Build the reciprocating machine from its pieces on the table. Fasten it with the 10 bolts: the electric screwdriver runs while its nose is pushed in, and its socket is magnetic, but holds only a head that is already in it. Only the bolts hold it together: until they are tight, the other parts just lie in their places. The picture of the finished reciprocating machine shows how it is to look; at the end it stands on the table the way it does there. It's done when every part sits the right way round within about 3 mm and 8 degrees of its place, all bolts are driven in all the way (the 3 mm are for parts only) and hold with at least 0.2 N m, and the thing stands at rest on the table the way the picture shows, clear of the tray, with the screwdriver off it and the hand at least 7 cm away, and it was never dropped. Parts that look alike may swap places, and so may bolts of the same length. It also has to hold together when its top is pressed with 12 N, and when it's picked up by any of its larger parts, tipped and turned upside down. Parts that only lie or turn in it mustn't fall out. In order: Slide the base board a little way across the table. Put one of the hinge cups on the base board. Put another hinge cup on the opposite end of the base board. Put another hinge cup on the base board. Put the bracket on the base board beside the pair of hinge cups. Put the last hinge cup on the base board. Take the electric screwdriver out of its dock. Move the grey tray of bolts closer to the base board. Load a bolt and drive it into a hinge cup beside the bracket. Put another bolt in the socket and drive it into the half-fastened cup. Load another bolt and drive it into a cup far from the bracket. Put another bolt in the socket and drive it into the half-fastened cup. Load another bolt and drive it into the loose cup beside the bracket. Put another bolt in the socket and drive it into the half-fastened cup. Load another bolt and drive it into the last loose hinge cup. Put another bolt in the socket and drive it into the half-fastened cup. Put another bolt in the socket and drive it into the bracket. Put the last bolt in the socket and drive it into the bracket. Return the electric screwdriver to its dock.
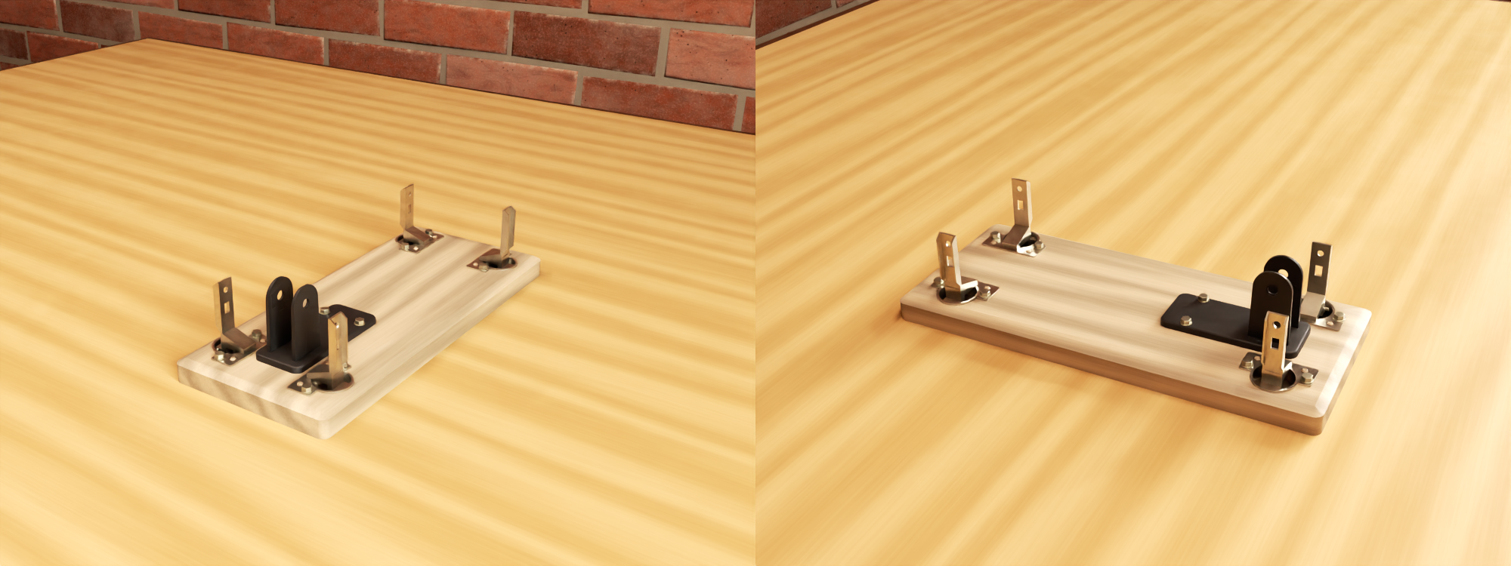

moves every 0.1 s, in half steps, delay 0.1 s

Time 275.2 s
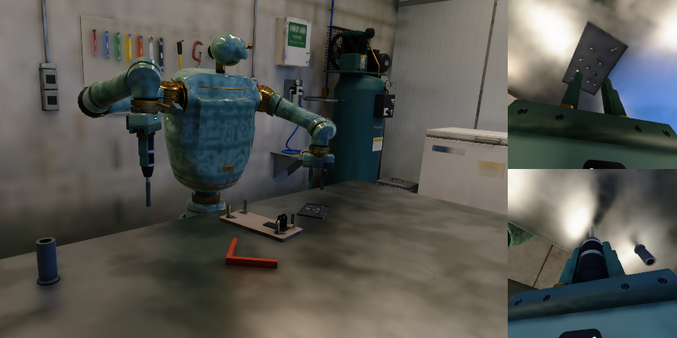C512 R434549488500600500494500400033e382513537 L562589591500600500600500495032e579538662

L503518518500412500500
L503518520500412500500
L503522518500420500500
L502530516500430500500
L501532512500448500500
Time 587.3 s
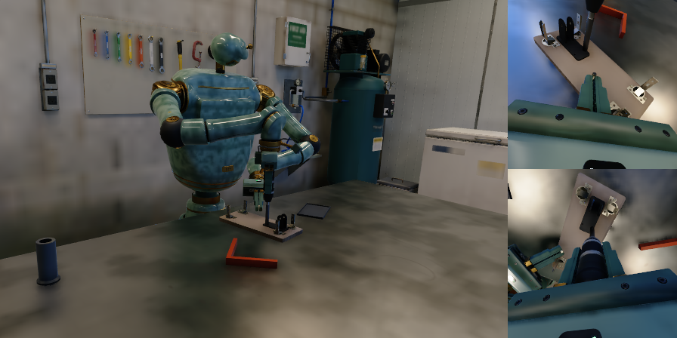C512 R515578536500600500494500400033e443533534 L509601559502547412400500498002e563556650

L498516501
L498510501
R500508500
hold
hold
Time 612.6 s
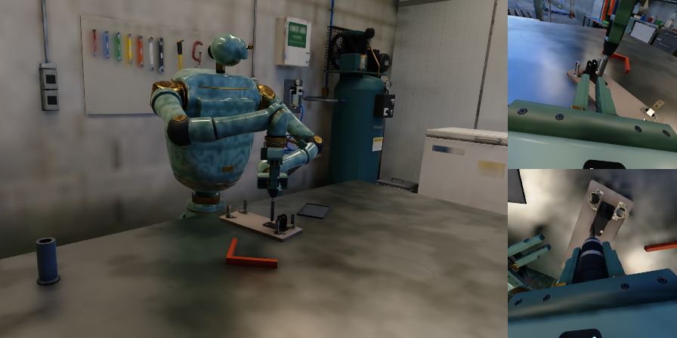C512 R519576541500600500494500400033e448532536 L524587564511516402401500489012e569558666

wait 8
L498500501500500500495
R501498502 L489502497506500500500
R501502502 L477506492515502500489
R500504500 L460510484523506502500
R498506501 L447518479532508504500
R498508501 L445530480533510501500
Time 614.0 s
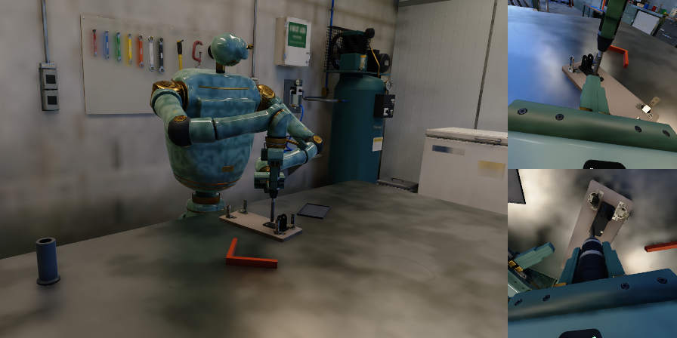C512 R519576541500600500494500400033e448533536 L518589562507529405400500492000e567557658

R499512502 L450544482530510502500e479488446
L466550490519506503500
R500508500 L484550496511502501500
L496544499
R498508501 L498534501502500499500
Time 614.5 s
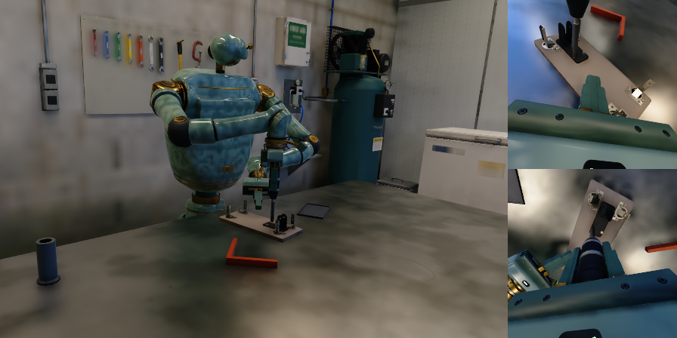C512 R519577541499600501494501400033e448533536 L509601558502547412400500497000e562557650

L500520500
L502510499
hold
hold
R500508500
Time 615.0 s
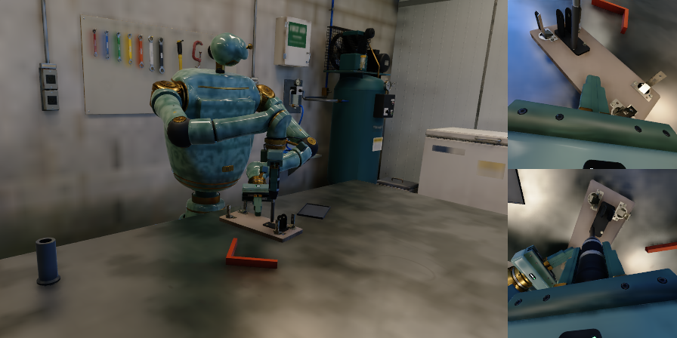C512 R519577541500600500494500400033e448533536 L509604558502547412400500498000e561558651

R500510500
hold
hold
hold
hold
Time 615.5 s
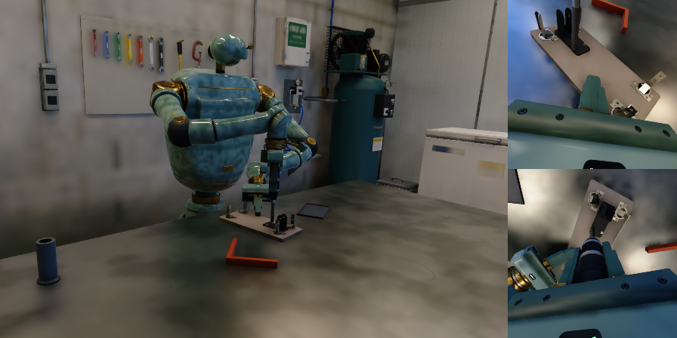C512 R519577541500600500494500400033e448533536 L509604558502546411400500498000e561559651

R499508502
hold
hold
R500510500
hold
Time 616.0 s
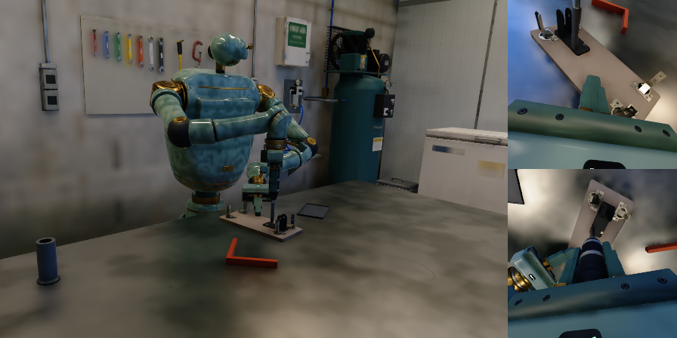C512 R519578541500600500494500400033e448534536 L509604558502546411400500498000e561559651

hold
hold
hold
hold
hold
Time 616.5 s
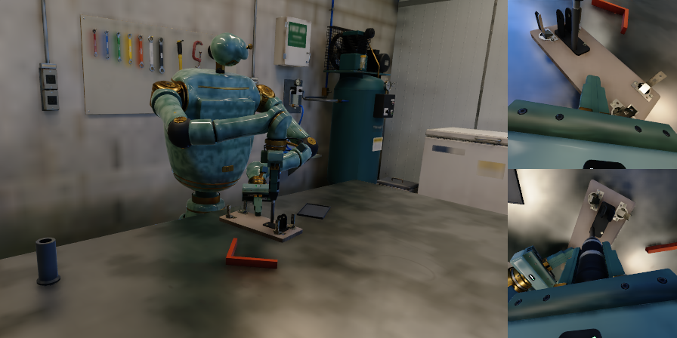C512 R519578541500600500494500400033e448534536 L509604558502546411400500498000e561559651

hold
hold
hold
R498508501
hold
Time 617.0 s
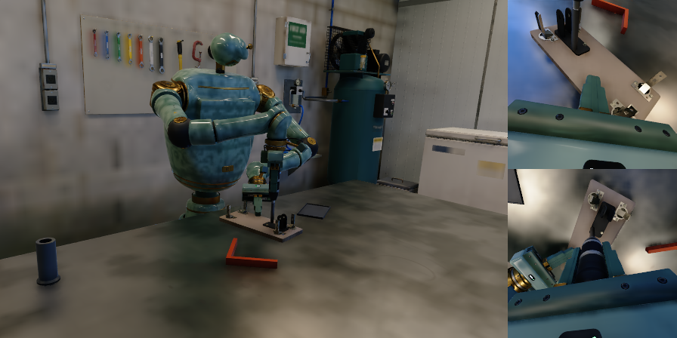C512 R519578541500600500494500400033e448534536 L509604558502546411400500498000e561559651

hold
hold
hold
hold
hold
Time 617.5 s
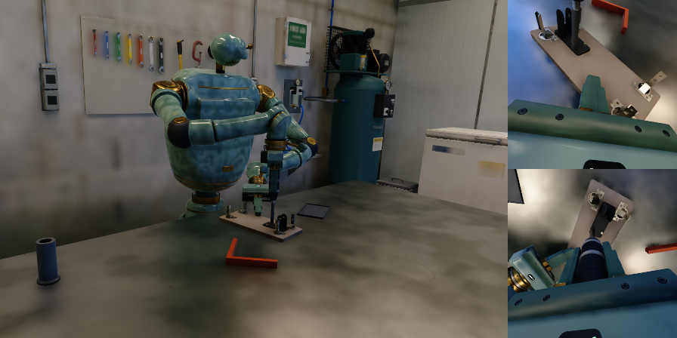C512 R519578541500600500495500400033e448534536 L509604558502546411400500498000e561559651

hold
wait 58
R500504500
R500498500
R500488500
R498474501
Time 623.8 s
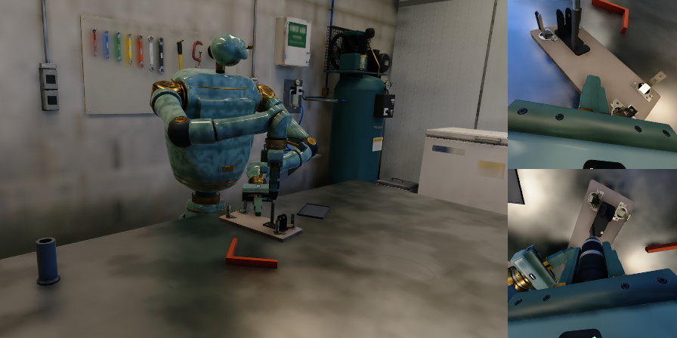C512 R519577541500600500494500400033e448533536 L509604558502546411400500498000e561559651

R496448501 L501502502
R496432501 L501494504502500499514
R488430493 L501478504504500501508
R477432485 L503460505506500500500
R460446475 L506450509516500500508
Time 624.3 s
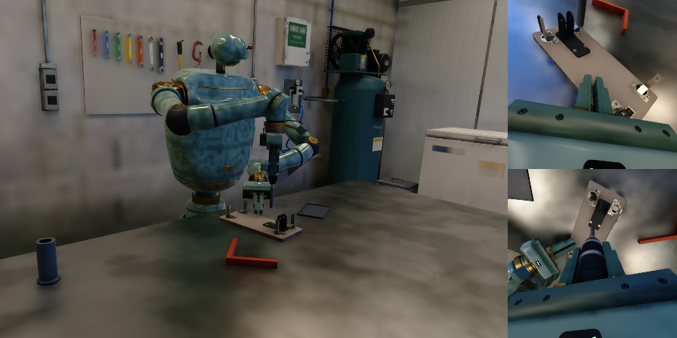C512 R517563540500600500494500400033e447524533 L509601559502549413400500498006e562557651

R443462466e448482483 L512448515527500501517
R429476453 L521448523542500501500
R421488447 L527448530552500501508
R417492444 L526448534558500501500
R415494444 L527446538563500502509
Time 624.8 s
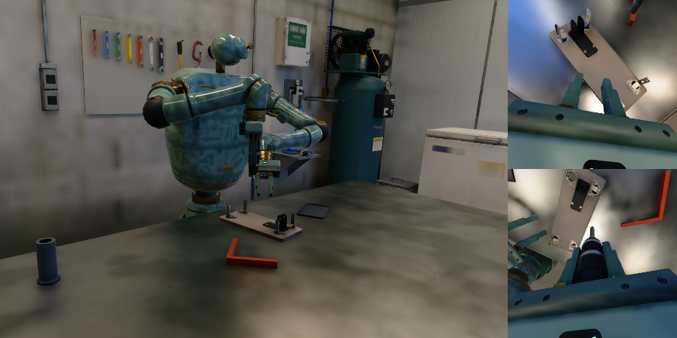C512 R500555528500600500494500400033e432518529 L515587565502575434400500497031e570540645

R417494444e425504497 L527444540565500501500
R419494445 L527442540565500501500
R419496443 L525444539560500500500
R420494443 L519450534552500501500
R421492445 L515464527537500500500
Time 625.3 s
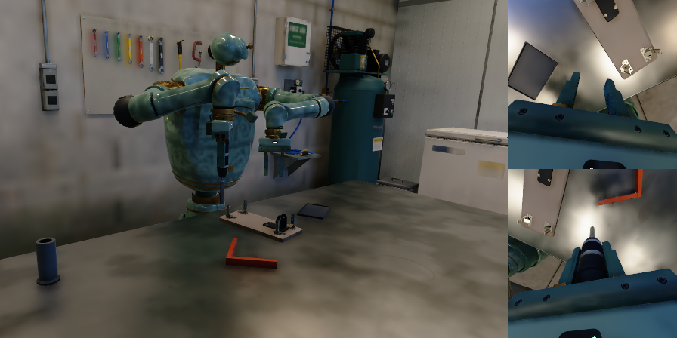C512 R478554513500600501494501400033e411518528 L522572575501599484400500498040e571513636

R419492445 L511476518525500502500
R418492448 L507488511515498500500
R414494449e450502513
R416492448
R418492449
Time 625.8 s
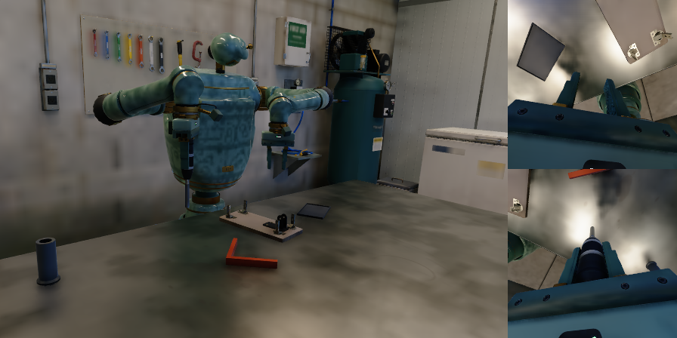C512 R455553497500600501494501400033e396518532 L524568578500600500400500497040e569506634

R420490447
R420492447
R419492445499500502500
R419492445
R421492447
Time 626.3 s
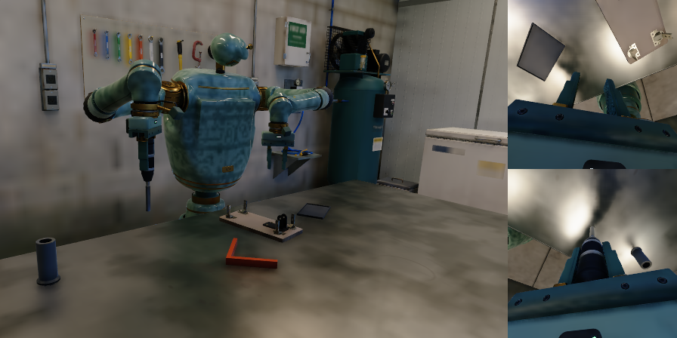C512 R433551482500600501495501400033e387517535 L524568578500600500400500497040e569506634

R421492445
R426492449
R437492459
R455494471
R470494481
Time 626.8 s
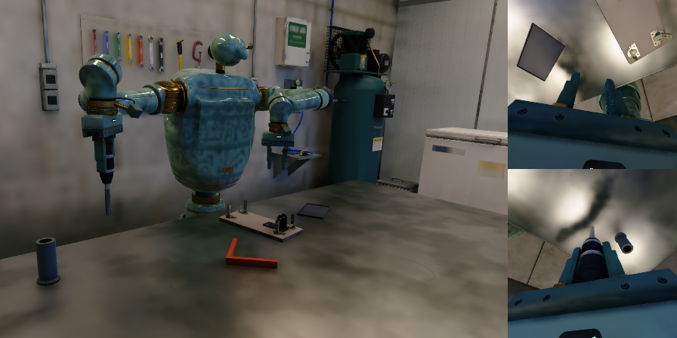C512 R413550469500600501494501400033e388516534 L524568578500600500400500497040e569506634

R487496489
R497496497
hold
hold
hold
B500498500
